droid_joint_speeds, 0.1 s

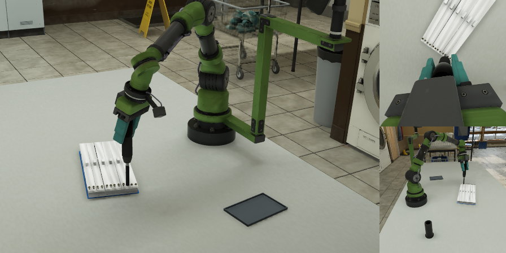R joints -42 31 -10 80 -38 84 74, 426 223 939, 16 -27 -95, -86 -50 -1, 37. Camera 950 1445 1538, -47 -79 -40, -87 50 3

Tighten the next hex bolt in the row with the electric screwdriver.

[0.04, -0.09, 0.06, 0.03, -0.03, -0.07, -0.30, 1.00]
